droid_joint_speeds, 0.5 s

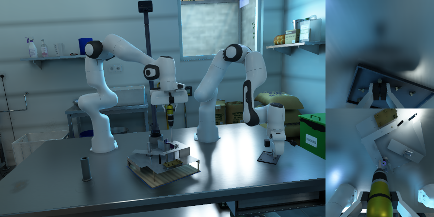R joints 26 -2 29 126 1 56 54, 365 69 302, 2 1 -100, 0 -100 -1, 34. L joints -54 28 14 139 -27 15 -123, 442 632 17, -1 0 -100, 95 -30 -1, 3. Camera 1630 -83 572, -98 9 -20, 10 99 -6

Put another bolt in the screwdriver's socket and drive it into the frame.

[0.00, -0.05, 0.00, -0.11, 0.02, 0.15, -0.01, 0.69, -0.19, -0.23, 0.34, 0.14, 0.53, 0.23, 0.18, 0.93]
